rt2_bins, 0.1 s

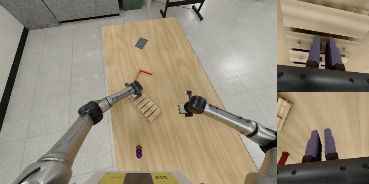R 340 -297 948, 0 0 -100, 0 -100 0, 10. L 504 17 802, 2 2 -100, 68 -74 0, 14. Base. Head 0 69. Camera 216 0 1612, 37 0 -93, 0 -100 0

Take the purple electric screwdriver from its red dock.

0 128 128 128 128 128 128 227 128 129 130 128 128 128 218 128 128 128 128 128
